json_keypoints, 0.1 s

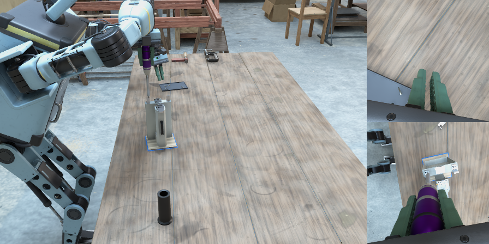R 439 -44 352, 0 0 -100, 99 17 0, 32. L 478 397 103, 20 -29 -94, -91 -40 -7, 9. Base. Camera 533 -1383 831, 3 87 -49, 100 -4 -1
{"right": {"points": [439.6, -44.4, 472.3, 413.5, -48.6, 352.4, 464.6, -39.7, 352.2]}, "left": {"points": [454.2, 431.9, 215.2, 464.7, 391.2, 101.9, 491.0, 402.6, 103.9]}, "base": [0.0, 0.0, 0.000]}

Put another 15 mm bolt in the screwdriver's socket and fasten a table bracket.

{"right": {"points": [439.7, -44.5, 473.1, 429.1, -45.9, 353.1, 449.1, -42.4, 353.1]}, "left": {"points": [470.7, 467.6, 202.8, 470.8, 442.4, 84.5, 498.0, 453.4, 85.8]}, "base": [0.0, -0.1, 0.000]}
